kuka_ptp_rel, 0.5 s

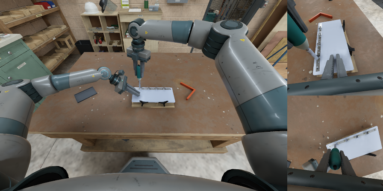R joints 100 7 -96 77 -79 87 -82, 649 40 179, -1 0 -100, -49 -87 0, 32. L joints 72 44 -86 104 -77 46 -41, 583 51 61, 1 -72 -70, -100 0 -1, 9. Torso joints 625. Base. Camera 132 3 586, 64 1 -77, 2 -100 0

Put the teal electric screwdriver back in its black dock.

R: PTP_REL {A1 2.86, A2 8.75, A3 1.50, A4 7.47, A5 1.59, A6 2.60, A7 -0.96}
R: GRIP(0.4)
L: PTP_REL {A1 1.57, A2 1.38, A3 -0.20, A4 0.99, A5 1.49, A6 0.63, A7 -0.23}
L: GRIP(9.6)
SET_torso({t1 2.6})
